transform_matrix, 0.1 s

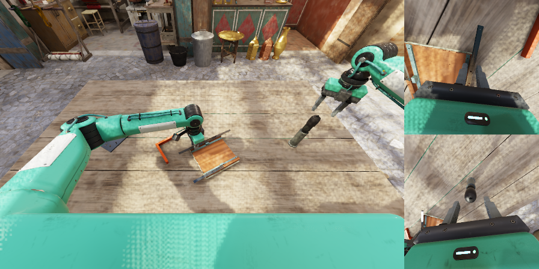R 562 -502 246, 0 0 -100, -50 -86 0, 60. L 524 36 43, 0 1 -100, 88 48 0, 22. Base. Head 0 52. Camera 130 -2 642, 61 0 -79, 0 -100 0
right matrix: 0.864 -0.504 -0.001 0.562 -0.504 -0.864 0.002 -0.502 -0.002 -0.001 -1.000 0.246; gripper: 0.060
left matrix: -0.482 0.876 -0.002 0.524 0.876 0.482 0.010 0.036 0.010 0.003 -1.000 0.043; gripper: 0.022
base: 0.000 0.000 0.000
head: 0.000 0.908

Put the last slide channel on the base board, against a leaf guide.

right matrix: 0.864 -0.504 0.000 0.561 -0.504 -0.864 0.002 -0.502 -0.001 -0.002 -1.000 0.246
left matrix: -0.482 0.876 -0.002 0.524 0.876 0.482 0.009 0.035 0.008 0.003 -1.000 0.045
head: 0.002 0.908
